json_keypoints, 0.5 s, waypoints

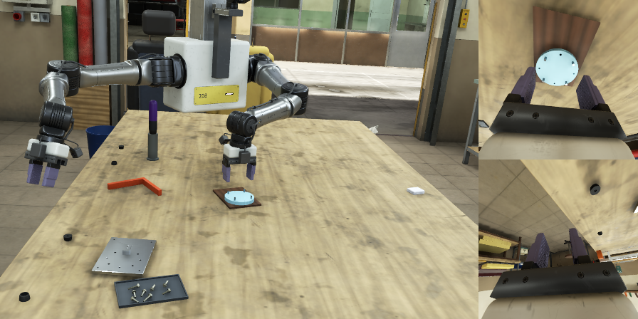R 452 -771 140, 25 -33 -91, 81 58 1, 38. L 510 -176 80, 0 0 -100, 21 98 0, 72. Base. Camera 1757 -1080 633, -77 56 -31, 57 82 6
{"right": {"points": [422.3, -731.1, 249.4, 428.3, -787.5, 139.8, 475.2, -754.1, 140.3]}, "left": {"points": [509.8, -175.5, 200.4, 519.4, -131.2, 80.2, 500.0, -221.1, 80.6]}, "base": [0.0, 0.0, 0.000]}

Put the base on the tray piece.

{"right": {"points": [422.4, -731.2, 249.5, 428.5, -787.6, 139.9, 475.3, -754.1, 140.4]}, "left": {"points": [509.8, -175.1, 221.4, 519.5, -130.7, 101.2, 500.1, -220.6, 101.6]}, "base": [0.1, 0.0, 0.000]}
